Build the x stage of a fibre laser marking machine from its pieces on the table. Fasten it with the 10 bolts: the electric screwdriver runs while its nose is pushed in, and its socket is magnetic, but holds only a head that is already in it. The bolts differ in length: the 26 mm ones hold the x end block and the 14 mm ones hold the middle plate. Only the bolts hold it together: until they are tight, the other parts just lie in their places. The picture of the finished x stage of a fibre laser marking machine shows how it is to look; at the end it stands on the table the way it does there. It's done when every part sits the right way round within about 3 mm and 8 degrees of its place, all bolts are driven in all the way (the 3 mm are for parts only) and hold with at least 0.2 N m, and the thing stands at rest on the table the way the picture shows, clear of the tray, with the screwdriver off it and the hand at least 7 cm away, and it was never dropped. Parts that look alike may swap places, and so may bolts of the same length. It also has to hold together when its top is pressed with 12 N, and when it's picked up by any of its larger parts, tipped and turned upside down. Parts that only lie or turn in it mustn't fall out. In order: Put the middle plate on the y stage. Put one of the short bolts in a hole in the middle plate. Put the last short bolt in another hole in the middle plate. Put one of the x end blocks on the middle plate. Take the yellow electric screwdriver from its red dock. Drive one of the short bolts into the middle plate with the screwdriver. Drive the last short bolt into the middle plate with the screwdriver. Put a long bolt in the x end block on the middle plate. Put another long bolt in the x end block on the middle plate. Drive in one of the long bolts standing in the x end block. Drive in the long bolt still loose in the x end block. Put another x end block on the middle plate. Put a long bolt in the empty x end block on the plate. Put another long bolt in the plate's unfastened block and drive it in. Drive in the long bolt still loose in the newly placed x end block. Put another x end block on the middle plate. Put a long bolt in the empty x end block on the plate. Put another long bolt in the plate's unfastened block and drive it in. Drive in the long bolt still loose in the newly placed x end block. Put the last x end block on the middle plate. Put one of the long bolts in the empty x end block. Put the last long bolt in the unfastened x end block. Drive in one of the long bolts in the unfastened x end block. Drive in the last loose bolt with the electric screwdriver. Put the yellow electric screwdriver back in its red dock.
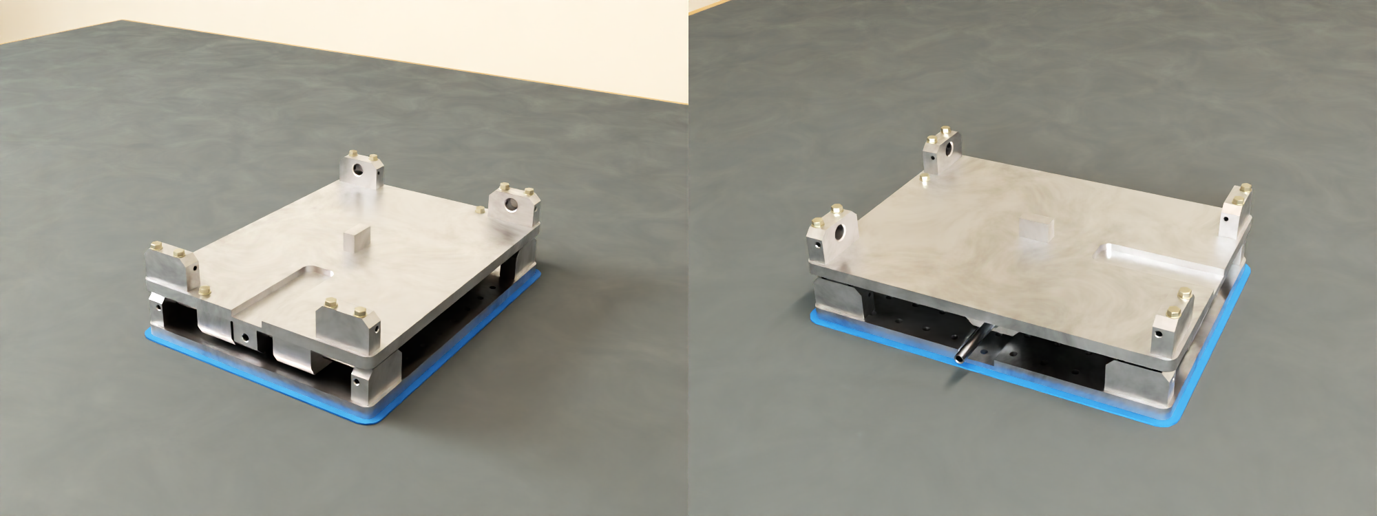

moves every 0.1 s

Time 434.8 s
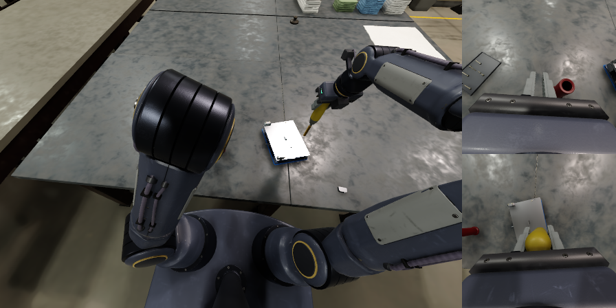C559 R579610363497592539600501504034e578533265 L468642362500563578600500500013e487537281

L455505510498481500500
L456506510498481500500
L455508510498481500500
L456510509499482500500
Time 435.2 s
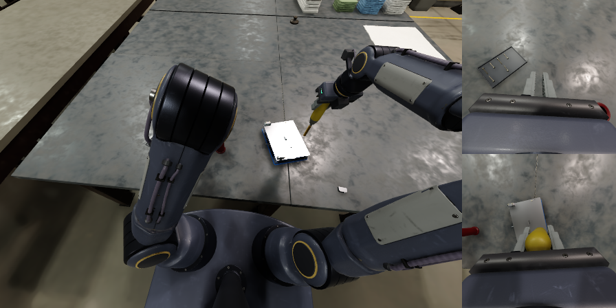C559 R579610363497592539600501504034e578533265 L449646366479565573596500527013e488541289

L457512509499482500500
L459514508498481499500e507520528
L459516508498481499500
L461521507498481499500
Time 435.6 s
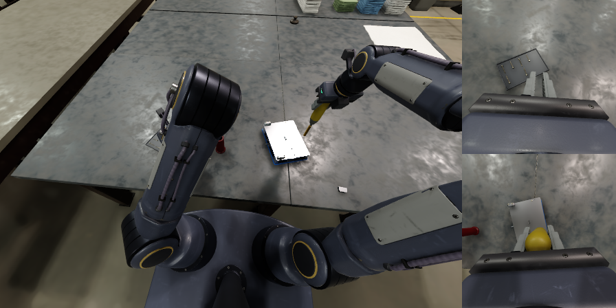C559 R579609363497592539600501504034e578533264 L432652370462567563586500552013e490548301

L464527507498481499500
L472529505498481499500
L482528503499481499500
L491522501499481498500
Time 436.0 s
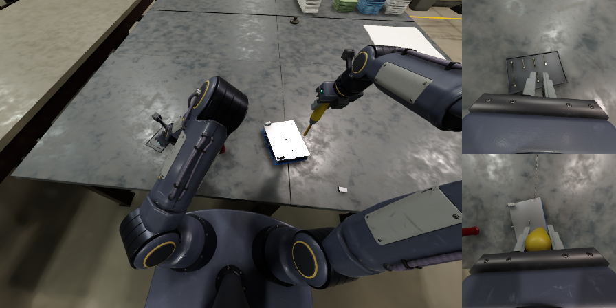C559 R579609362497592539600501504034e578533264 L422664373447569548568501574013e495562314

L497515500499482498500
L499507499499488499500
L500504500
hold
